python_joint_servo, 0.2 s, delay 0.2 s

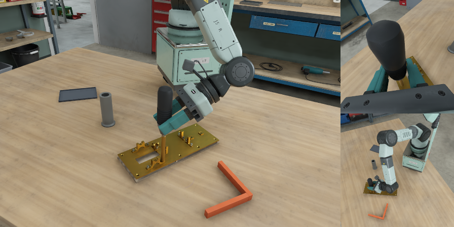R joints -59 64 34 99 -99 83 -28, 242 458 148, 84 0 -54, 0 -100 0, 41. Camera 400 960 506, -28 -80 -53, -95 31 4
arm.servo_j([-1.033, 1.109, 0.595, 1.732, -1.735, 1.447, -0.495])
arm.gripper.move(0.041)

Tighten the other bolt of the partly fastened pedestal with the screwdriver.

arm.servo_j([-1.024, 1.071, 0.606, 1.735, -1.703, 1.446, -0.524])
arm.gripper.move(0.001)
